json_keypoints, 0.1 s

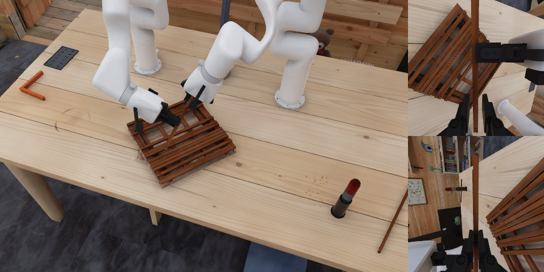R 488 -21 202, 0 89 -46, 0 -46 -89, 7. L 410 24 236, 1 -45 -89, -1 -89 45, 20. Camera 1209 348 1122, -59 -21 -78, -32 95 -1
{"right": {"points": [488.2, -128.2, 256.6, 488.4, -15.3, 213.7, 488.5, -27.6, 189.8]}, "left": {"points": [409.4, 77.9, 343.3, 410.1, 5.8, 245.3, 410.5, 41.8, 227.1]}}

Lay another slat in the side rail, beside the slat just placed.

{"right": {"points": [488.2, -128.2, 256.5, 488.4, -16.8, 210.7, 488.4, -26.0, 192.9]}, "left": {"points": [410.7, 72.0, 329.9, 410.6, 0.6, 231.6, 410.9, 34.7, 214.3]}}
